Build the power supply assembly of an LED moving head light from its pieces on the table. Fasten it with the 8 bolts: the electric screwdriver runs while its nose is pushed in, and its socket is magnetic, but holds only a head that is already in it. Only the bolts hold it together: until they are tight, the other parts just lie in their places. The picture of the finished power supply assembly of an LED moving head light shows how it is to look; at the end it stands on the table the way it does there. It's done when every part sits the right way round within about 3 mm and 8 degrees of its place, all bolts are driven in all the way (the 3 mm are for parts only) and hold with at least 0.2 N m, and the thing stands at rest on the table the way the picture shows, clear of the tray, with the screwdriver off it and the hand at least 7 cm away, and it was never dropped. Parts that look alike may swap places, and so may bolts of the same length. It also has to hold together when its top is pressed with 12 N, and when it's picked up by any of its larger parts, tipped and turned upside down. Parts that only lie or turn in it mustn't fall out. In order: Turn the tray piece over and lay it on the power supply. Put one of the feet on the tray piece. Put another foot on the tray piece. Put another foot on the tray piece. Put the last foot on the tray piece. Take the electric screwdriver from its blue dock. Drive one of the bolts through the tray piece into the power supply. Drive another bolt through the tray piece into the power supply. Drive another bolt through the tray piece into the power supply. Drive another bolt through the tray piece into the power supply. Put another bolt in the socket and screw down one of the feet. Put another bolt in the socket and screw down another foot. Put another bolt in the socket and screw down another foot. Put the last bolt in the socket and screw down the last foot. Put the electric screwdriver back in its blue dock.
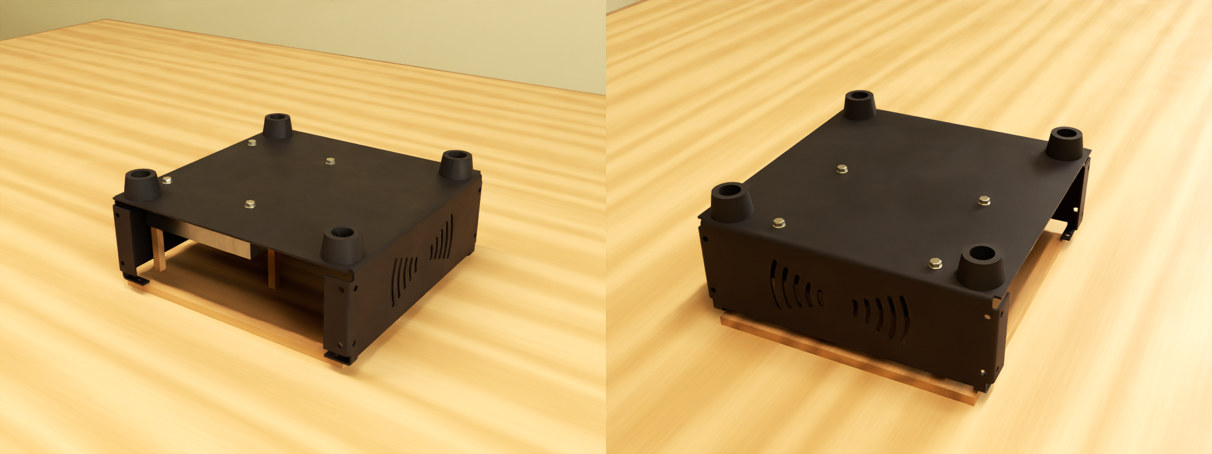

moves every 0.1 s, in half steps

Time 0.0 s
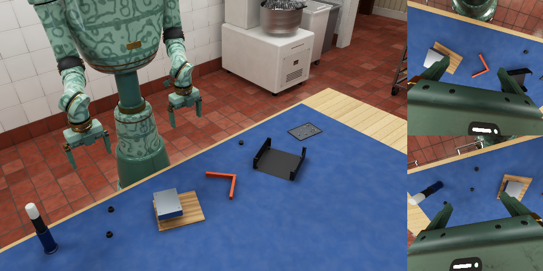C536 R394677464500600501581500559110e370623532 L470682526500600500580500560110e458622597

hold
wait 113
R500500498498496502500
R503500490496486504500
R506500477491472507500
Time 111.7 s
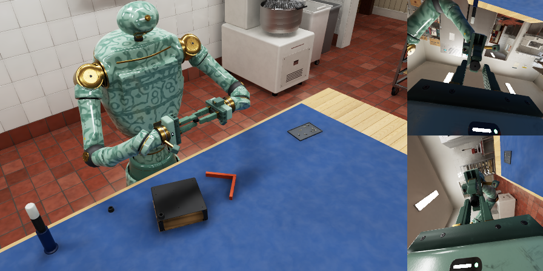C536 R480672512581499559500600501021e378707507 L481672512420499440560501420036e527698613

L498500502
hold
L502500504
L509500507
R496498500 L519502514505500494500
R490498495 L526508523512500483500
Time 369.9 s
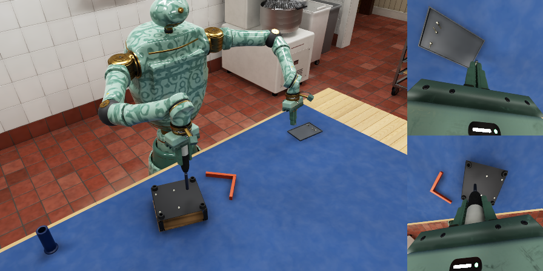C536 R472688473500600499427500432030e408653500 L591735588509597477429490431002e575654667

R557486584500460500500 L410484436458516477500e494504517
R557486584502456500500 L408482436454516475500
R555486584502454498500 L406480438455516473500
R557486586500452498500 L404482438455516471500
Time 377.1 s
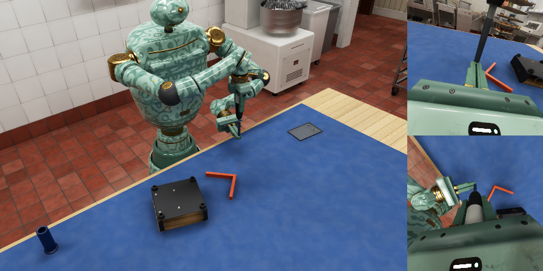C536 R524683545501600500536499407030e458649523 L523719544536516408407499463002e559696639

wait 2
L498496500496500498500
L498498500492500497500
L500498498488500495500
L500498498485500492500
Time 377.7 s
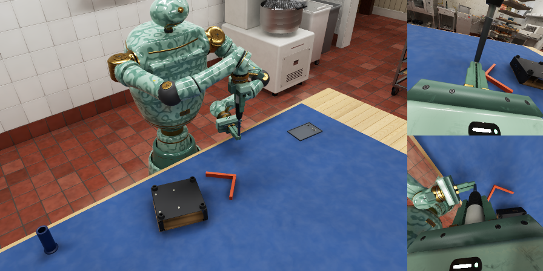C536 R524683545501600500536499407030e458649523 L523720544536511407407499463002e558696639

L500496500483500492500
L500496500485500494500
L500496500490500497500
L498498500494500497500
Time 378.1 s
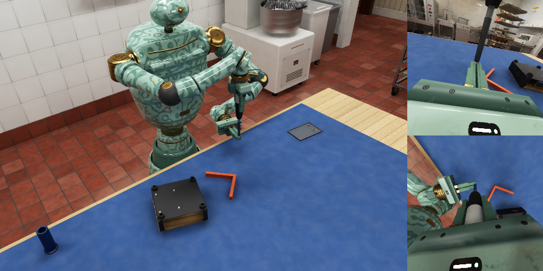C536 R524683545501600500536500407030e458649523 L524719544537500407407499463002e557698639

hold
hold
hold
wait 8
R500504500
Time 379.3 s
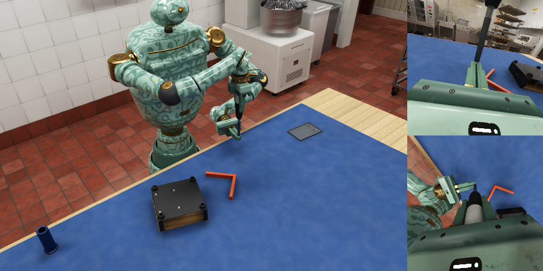C536 R524683545500600500536500407030e458649523 L523720544537499407407500463002e557698639

R500508500
R500510500
hold
hold
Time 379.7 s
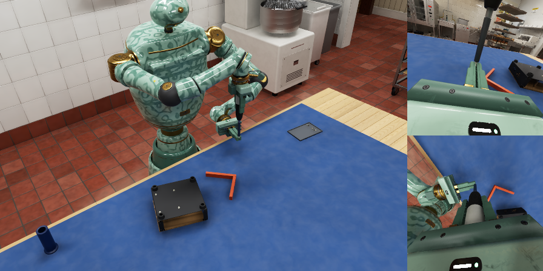C536 R524684545500600500536500407030e458650523 L523720544537500407407500463001e557698639

R500504500
hold
R500504502
hold
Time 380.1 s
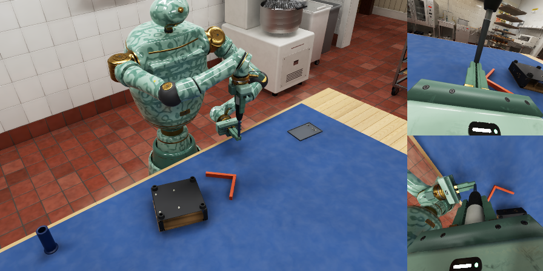C536 R524684545500600500536500407030e458650524 L523720544537500407407500463002e557698639

R498502504
R498502504
hold
R498502502
R498502500
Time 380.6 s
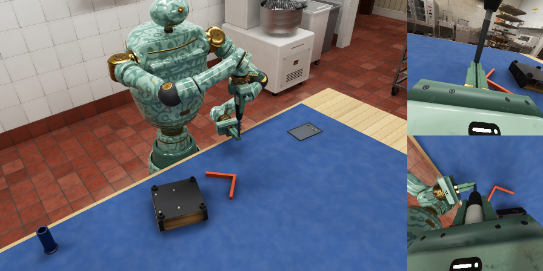C536 R524684545500600499536499407030e458650523 L523720544537500407407500463002e557698639

hold
R500504498
R502500500
R500494502
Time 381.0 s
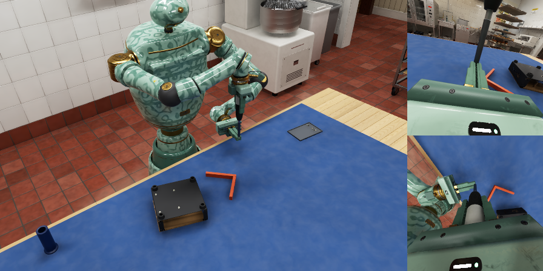C536 R524684544500600500536500407030e458650523 L523720544537500407407500463002e557698639

R498492504
hold
hold
hold
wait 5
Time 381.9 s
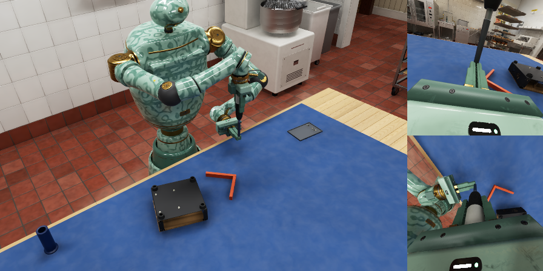C536 R524683545500600500536500407030e458649523 L523719544537499407407500463002e557698639

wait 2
L500498500500500500514
R500496502 L500500500500500500513
R500494502
hold
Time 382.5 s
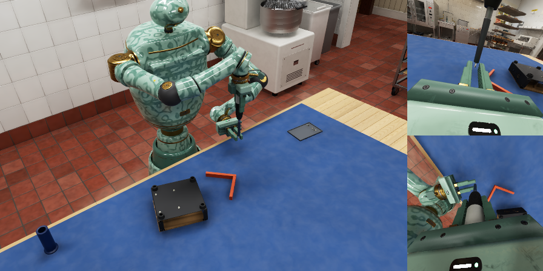C536 R524683545500600500536500407030e458649523 L524719543537499407407500463015e557698639

R498496500 L498498502
hold
hold
R500492500
R500482500
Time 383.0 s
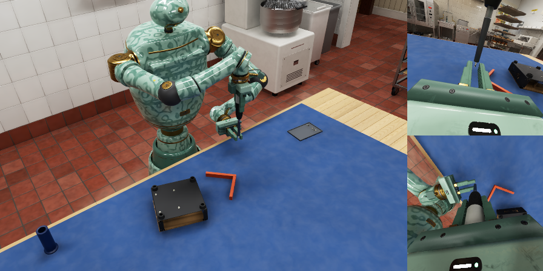C536 R524683545500600500536500407030e458649523 L523719544537499407407500463015e557698639

R500474502
R498474502
R498480502
hold
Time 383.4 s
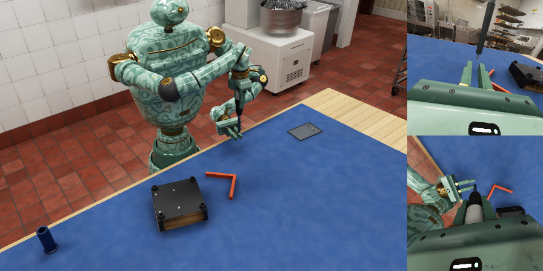C536 R524678545501600500536500407030e458645523 L523719544537499407407500463015e557698639

hold
hold
hold
hold
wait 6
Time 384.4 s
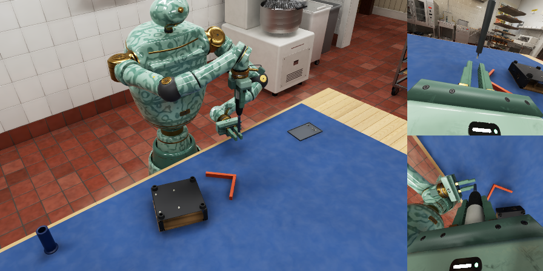C536 R524678545500600500536500407030e458645523 L523719544537499407407500463015e557698639

hold
hold
hold
hold
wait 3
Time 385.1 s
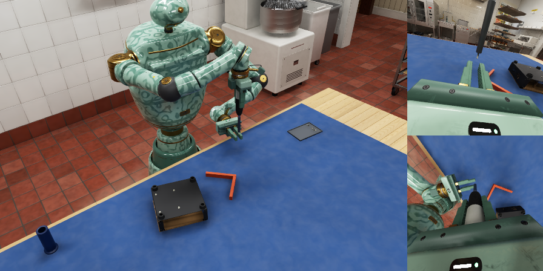C536 R524678545500600500536500407030e458645523 L523719544537499407407500463015e557698639

hold
hold
hold
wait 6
R498496498 L498500502500500500497
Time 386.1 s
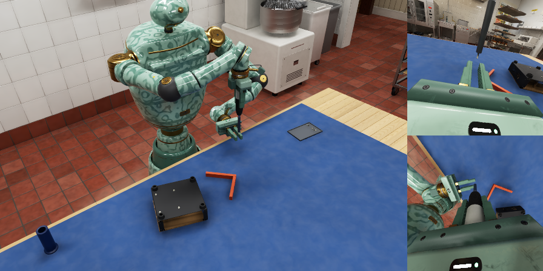C536 R524678545500600500536500407030e458645523 L523719544537499407407500463015e557698639

R493496493 L497500510
R483496486500502500500 L498500522
R469498473500508500500 L510502537504500502500
R454498459500514500500 L529504547510500505500
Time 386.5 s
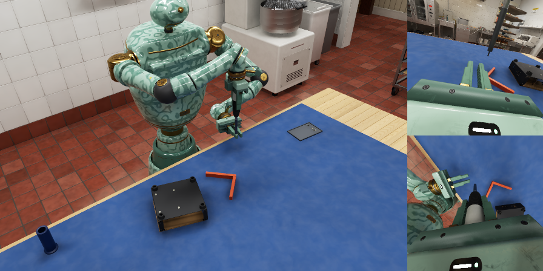C536 R520678540501600500532500405030e455645520 L525720549537501407407499463012e558698643

R440500443500520500500 L553508552517500510500e542450555
R431500432500526500500 L575512552525500513500
R425500428500532502500 L587516551532500517500
R421500425500536502500 L591518552536498520500
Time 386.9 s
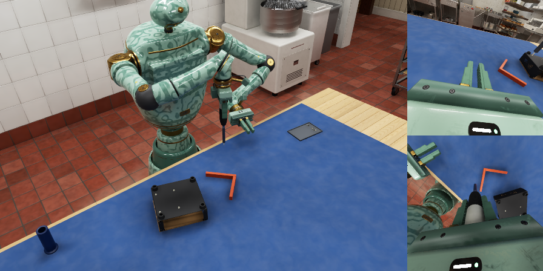C536 R505679526501600500512500401030e440645509 L541723560535524409407496463012e567684656

R419500425500538502500 L593518554540498520500
R420498423500538500500 L593520556544498521500
R422498423500536500500 L592518558546498523500
R422500423500534500500 L592518560548496523500
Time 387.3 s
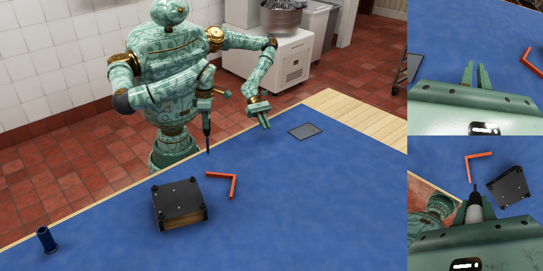C536 R489679509501600500486500401030e421644502 L561727572530556423409494460012e572665671

R423504428500532502500 L590518562550496523500
R429508432500526502500 L588518562550494525500
R442516444500518500500 L588518562550494525500
R458522459500512500500 L590518562550494523500
